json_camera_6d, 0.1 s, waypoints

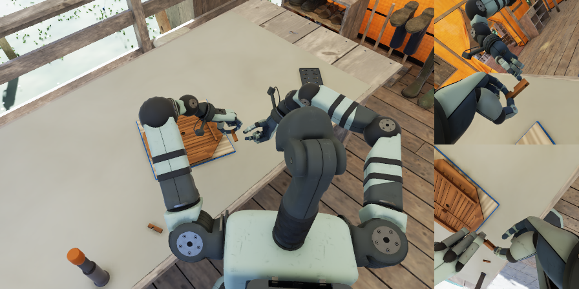R 104 -33 1086, -95 32 3, 23 61 76, 12, tips 13 22 104, 13 56 105, 5 37 62, -8 34 55. L 58 -45 1113, 34 62 70, -92 39 9, 3, tips 14 -27 90, 15 -48 91, 5 -38 53, -8 -36 47. Base. Camera 994, -4 -62 -79
{"right": {"position": [0.104, -0.033, 1.086], "rotation": [-0.230, -0.727, 0.647, 0.226, 0.606, 0.762], "gripper": 0.012, "thumb": [0.013, 0.022, 0.104], "index": [0.013, 0.056, 0.105], "middle": [0.005, 0.037, 0.062], "ring": [-0.008, 0.034, 0.055]}, "left": {"position": [0.058, -0.045, 1.113], "rotation": [0.220, 0.676, -0.704, -0.916, 0.392, 0.090], "gripper": 0.003, "thumb": [0.014, -0.027, 0.090], "index": [0.015, -0.048, 0.091], "middle": [0.005, -0.038, 0.053], "ring": [-0.008, -0.036, 0.047]}, "base": [0.000, 0.000, 0.000]}

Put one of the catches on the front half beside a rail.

{"right": {"position": [0.099, -0.031, 1.086], "rotation": [-0.234, -0.730, 0.642, 0.232, 0.599, 0.766], "gripper": 0.012, "thumb": [0.013, 0.022, 0.104], "index": [0.012, 0.056, 0.105], "middle": [0.005, 0.037, 0.062], "ring": [-0.008, 0.034, 0.054]}, "left": {"position": [0.058, -0.046, 1.112], "rotation": [0.212, 0.683, -0.699, -0.917, 0.387, 0.099], "gripper": 0.000, "thumb": [0.015, -0.033, 0.087], "index": [0.016, -0.042, 0.087], "middle": [0.005, -0.038, 0.052], "ring": [-0.008, -0.036, 0.047]}, "base": [0.000, 0.000, 0.000]}
